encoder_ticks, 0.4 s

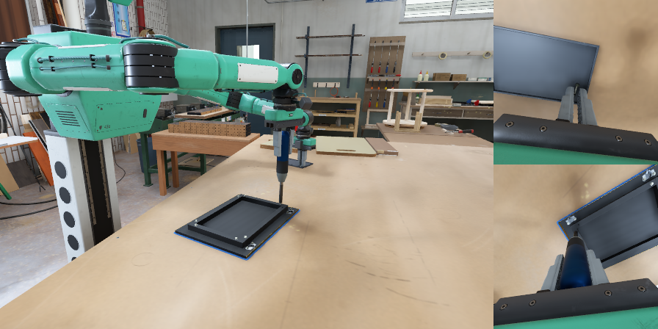R joints 90 -1 -92 66 -89 88 -88, 636 110 192, 0 0 -100, -42 -91 0, 34. L joints 42 68 -51 76 76 -79 -102, 556 613 18, 0 0 -100, 96 -28 0, 8. Torso joints 613. Base. Camera 913 -687 391, -43 86 -28, 90 44 0
3077,2038,997,2802,1037,3050,1046,34,2529,2824,1463,2918,2911,1145,885,8,613,0,0,2048

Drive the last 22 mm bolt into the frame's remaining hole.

3073,2038,996,2797,1037,3047,1042,0,2528,2820,1461,2913,2908,1146,885,9,613,0,0,2048
